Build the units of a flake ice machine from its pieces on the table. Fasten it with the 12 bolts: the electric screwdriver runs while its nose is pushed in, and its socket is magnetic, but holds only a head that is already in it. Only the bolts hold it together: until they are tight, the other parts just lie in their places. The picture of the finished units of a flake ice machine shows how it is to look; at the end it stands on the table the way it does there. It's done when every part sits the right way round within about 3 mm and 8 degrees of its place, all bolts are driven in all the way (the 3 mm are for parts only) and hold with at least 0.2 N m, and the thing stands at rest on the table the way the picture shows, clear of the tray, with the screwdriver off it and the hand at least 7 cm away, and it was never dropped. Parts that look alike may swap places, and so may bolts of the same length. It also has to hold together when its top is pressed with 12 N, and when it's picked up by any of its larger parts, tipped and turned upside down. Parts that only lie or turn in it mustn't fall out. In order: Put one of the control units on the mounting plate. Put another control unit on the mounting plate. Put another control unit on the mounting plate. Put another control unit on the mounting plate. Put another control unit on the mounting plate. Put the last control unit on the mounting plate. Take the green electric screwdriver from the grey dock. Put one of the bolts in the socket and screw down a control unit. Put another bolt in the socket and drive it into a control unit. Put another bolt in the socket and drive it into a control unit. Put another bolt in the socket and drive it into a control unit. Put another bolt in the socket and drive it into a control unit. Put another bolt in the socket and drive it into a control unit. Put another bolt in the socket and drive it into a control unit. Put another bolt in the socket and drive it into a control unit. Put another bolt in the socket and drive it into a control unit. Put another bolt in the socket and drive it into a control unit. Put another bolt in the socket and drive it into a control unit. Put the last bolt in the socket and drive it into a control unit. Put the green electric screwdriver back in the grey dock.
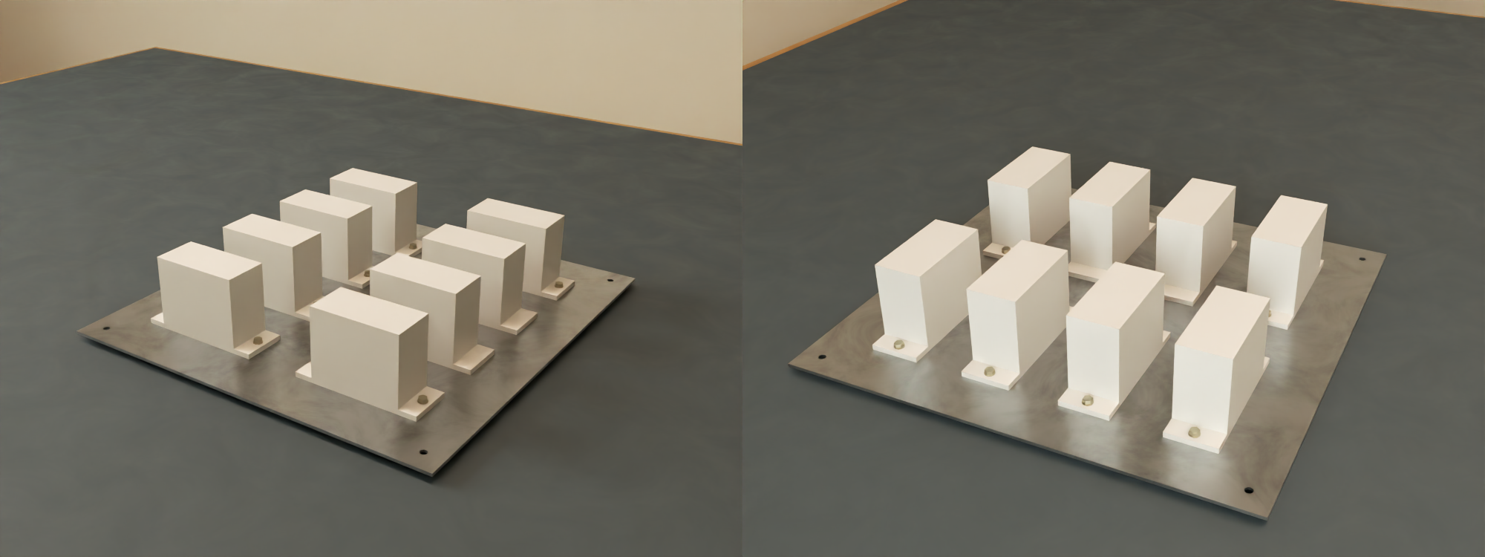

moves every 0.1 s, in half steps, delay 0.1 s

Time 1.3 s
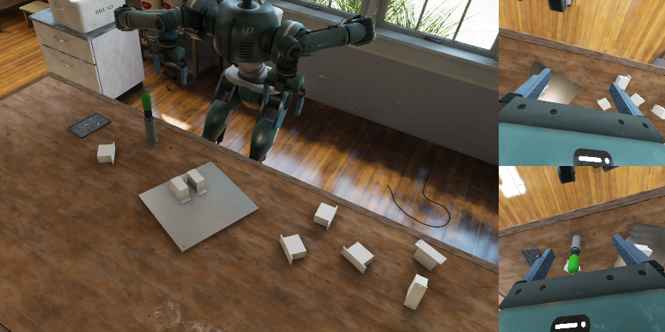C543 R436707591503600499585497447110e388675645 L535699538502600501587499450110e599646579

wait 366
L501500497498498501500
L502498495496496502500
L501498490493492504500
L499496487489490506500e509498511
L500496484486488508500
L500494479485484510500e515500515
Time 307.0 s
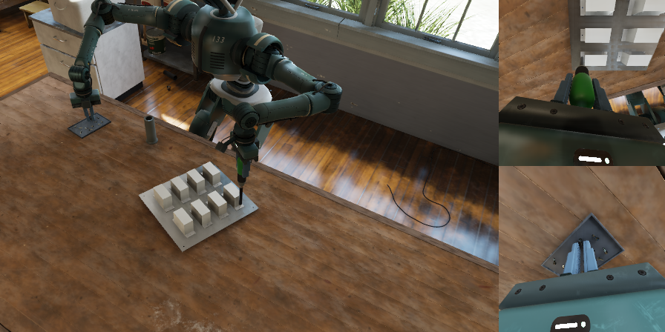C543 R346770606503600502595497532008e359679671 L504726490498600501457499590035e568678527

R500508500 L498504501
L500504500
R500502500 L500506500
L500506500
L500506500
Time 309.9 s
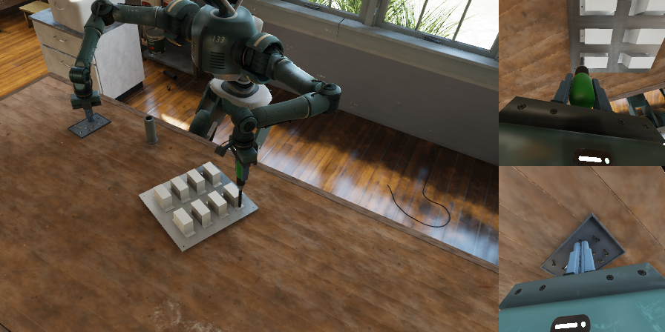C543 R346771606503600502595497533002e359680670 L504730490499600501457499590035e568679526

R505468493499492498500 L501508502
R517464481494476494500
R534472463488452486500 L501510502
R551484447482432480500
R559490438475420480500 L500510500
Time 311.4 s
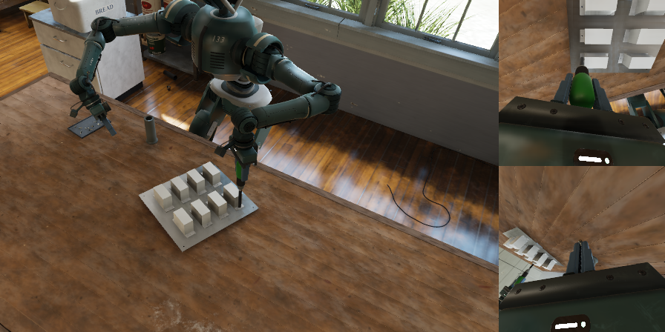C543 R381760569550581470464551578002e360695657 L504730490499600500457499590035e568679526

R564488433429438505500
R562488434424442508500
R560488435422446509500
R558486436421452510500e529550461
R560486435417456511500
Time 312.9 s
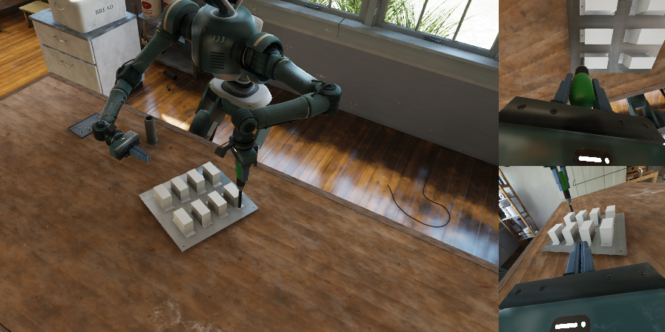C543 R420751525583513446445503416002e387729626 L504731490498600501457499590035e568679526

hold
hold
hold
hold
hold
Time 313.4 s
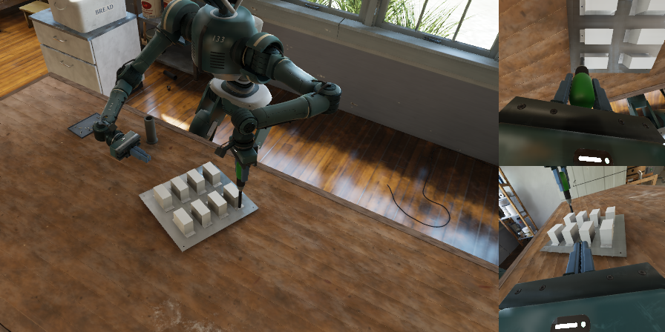C543 R421751524583513446445502416002e387729626 L504731490499600501457499590035e568679526

hold
hold
hold
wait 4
L500504500
L500500500
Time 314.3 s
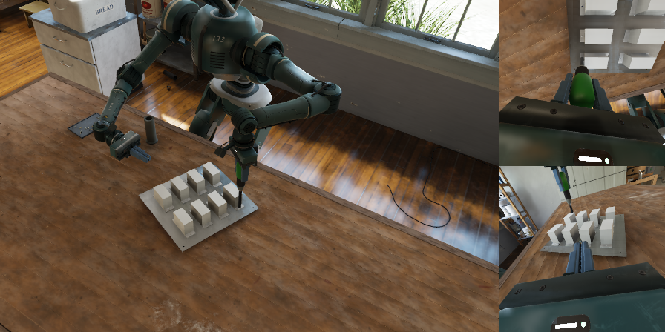C543 R421751524583513446445502416002e387729626 L504731490498600501457499590035e568679526

L500486500
L500468500
R500500500498500501500 L500442500
L498424501
L483426507
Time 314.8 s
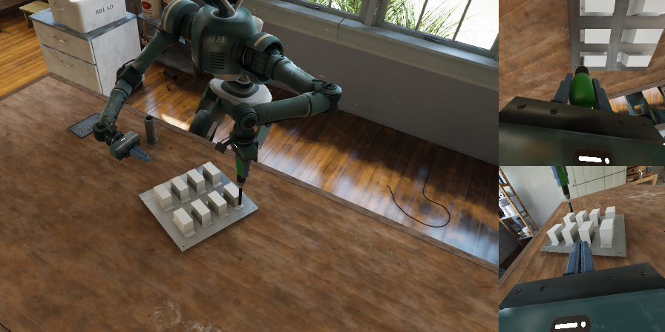C543 R421751524583513446445502416002e387729626 L504724490498600501457499590035e568678526

L461438517
L438456528
L417472539
L406482545
L403482547e434470475
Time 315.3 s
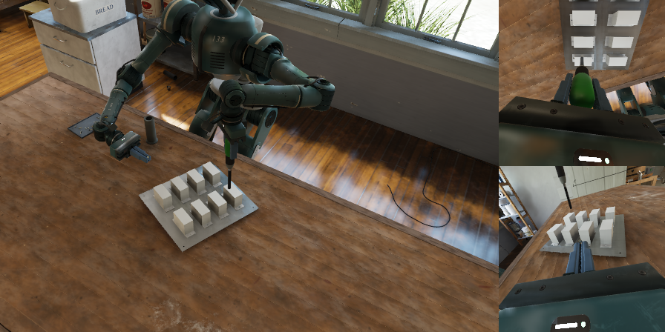C543 R421751524583513446445501416002e387729626 L492710495498600501457499590035e559673521

L403482547
L402482545
L402484545
L402486545
L403486547e412472494
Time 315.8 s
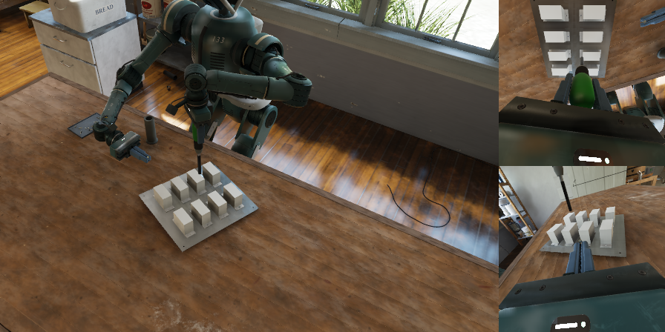C543 R421751524583513446445501416002e387729626 L466706507499600501457499590035e539666516

L403484547
L403482547
L402482545
L402482545
L402484545
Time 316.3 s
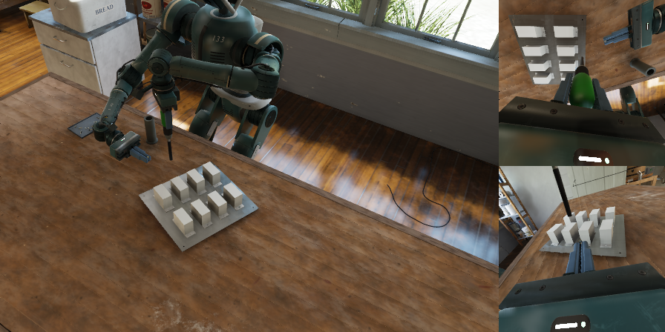C543 R421751524583513446445501416002e387729626 L441702519499600501457499590035e514660516

L422496536
L449510524
L478514510
hold
L500500500
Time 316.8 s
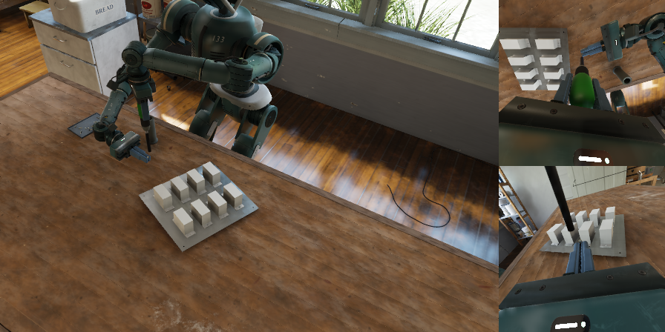C543 R421751524583513446445501416002e387729626 L423703527498600501457499590035e497659521

hold
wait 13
L500500500
L499502498
L495508496
L492514493
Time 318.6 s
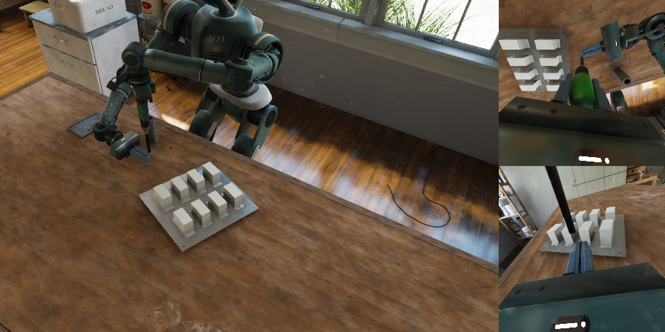C543 R421751524583513446445501416002e387729626 L423703527498600501457499590035e497659520

L492516493
L495512496
R500498500 L499508498
L500506500
L500508500
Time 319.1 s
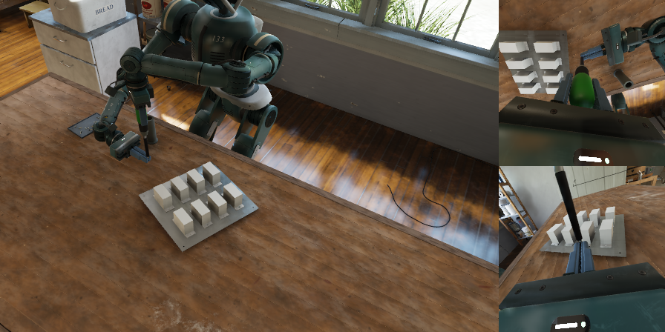C543 R421751524583513446445501416002e387729626 L422707526498600501457499590035e495661520

L500510500
R500498500 L500512500
L500514500
L500514500
L500512500
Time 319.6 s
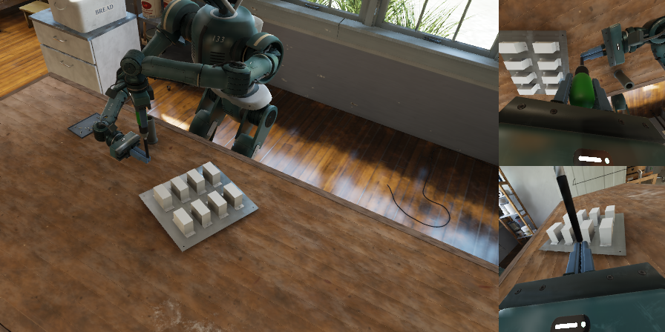C543 R420752524583514446445501416002e387729626 L422709526498600501457499590035e495662520

hold
hold
L500504500
L500500500
L500496500
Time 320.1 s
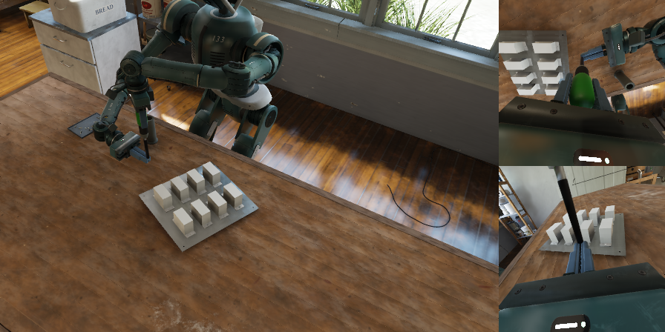C543 R420751524583514446445501417002e387728626 L422709526498600501456499590035e495662520

L501498502
L501500502
hold
hold
hold
hold
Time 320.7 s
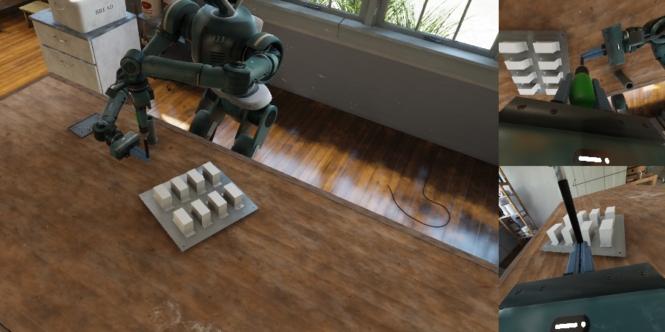C543 R421751524583514446445501416001e387728626 L422708526498600500457499590035e495661520

L500500500
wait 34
R500500500500500500514
R500500500500500500508
hold
hold
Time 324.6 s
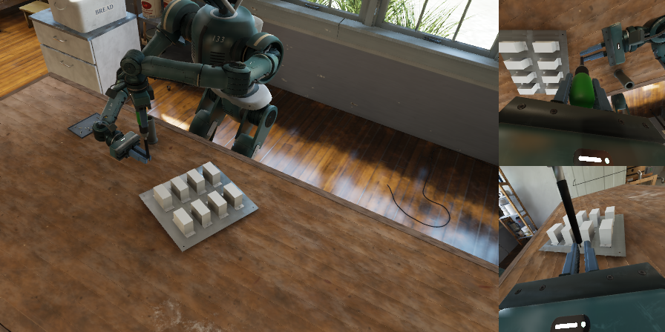C543 R420751524583514446445501416008e387728626 L422708526498600501457499590035e495662520

R496498502 L500494500
R489498509 L502486499
R474498519502498504500 L518482495e520486498
R458500532501498511500 L546486488
R445502549503498521500 L576494481
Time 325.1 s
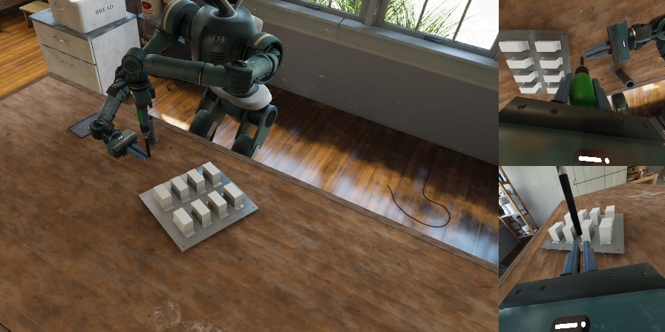C543 R417750527583515447446501416008e385728628 L424706525498600500457499590035e497660520

R435510568503496535500 L595502477
R429514578505494545500 L601504476500500500500
R426516582506492549500 L601506476
R425516580508490548500 L602506473
R425516580508488548500e458446557 L602508473
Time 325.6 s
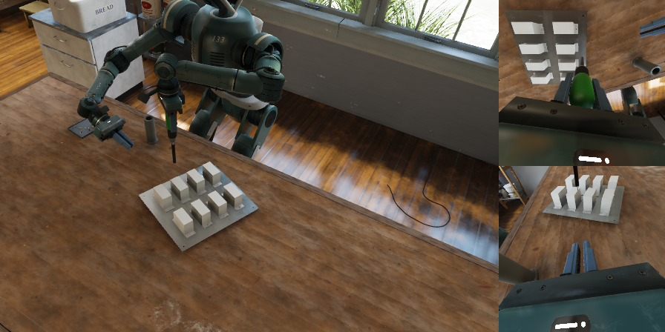C543 R399753545574546451452486413008e372721643 L449707519498600500457499590035e520662515

R426516582509486550500 L602506473
R423516584511486549500 L602504473
R423516584512484546500 L602504473
R423512584513482545500 L600506474
R421510585513482545500 L593510478
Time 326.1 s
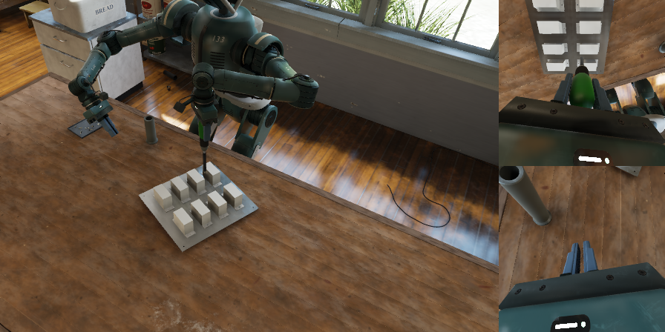C543 R379757567552578465472477407008e363708658 L476709512498600500457499590035e546668517

R419512586515482544500 L579518482
R419512586518480545500 L559532486
R419510586518480545500 L537546489
R420510583519480542500 L519552494
R422512582520480539500 L506548499
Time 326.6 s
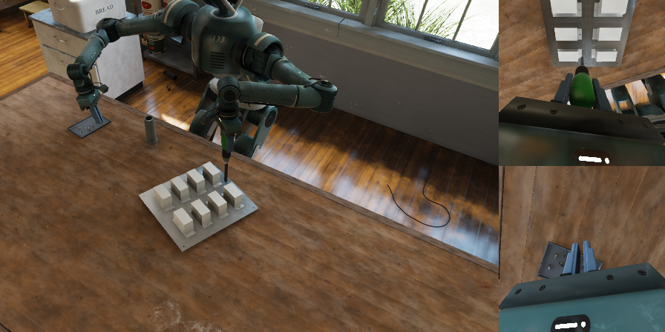C543 R358759590521597484497485401008e361699670 L492718508498600500457499590035e563675523

R436518567517482532500 L501538502
R458530544513488520500 L500526500
R480538522508494510500 L500514500
R493534508
R499522503501500502500
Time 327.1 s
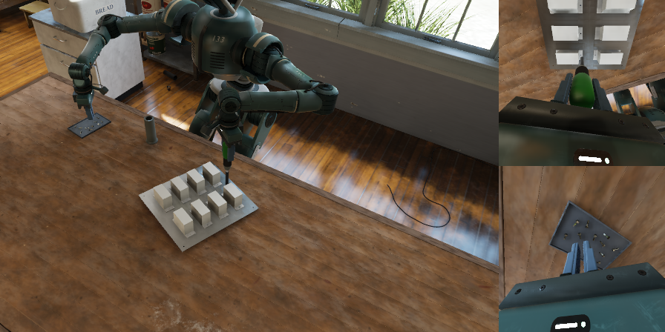C543 R346766602502600497510497401008e361698676 L493726508498600500457499590035e565678524

R502510499
hold
hold
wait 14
R500502500 Le500492500
R503504501 L498500496
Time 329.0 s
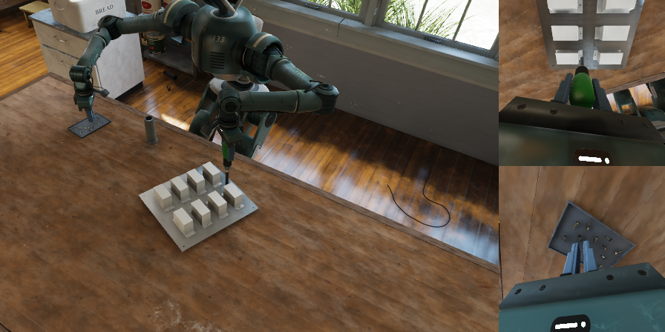C543 R346768602501600497510497401008e361699675 L493726508498600500457499590035e565678524

R505508502 L499502494
R505510502500502500500 L498504492
R504508500 L498502492
R503508501 L498502496
R503510501 L499502498
